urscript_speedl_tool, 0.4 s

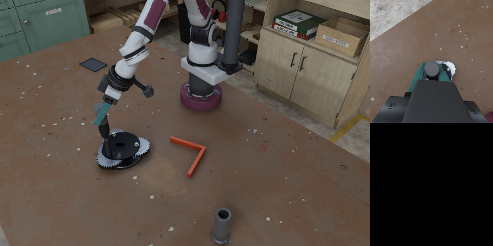R -241 563 688, -50 87 4, 7 -1 100, 30. Camera 758, 0 65 76, 100 0 0

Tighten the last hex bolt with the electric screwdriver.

speedl(in_tool([0.016, 0.000, -0.028, 0.00, 0.00, 0.00]), a=5)
rq_move(255)
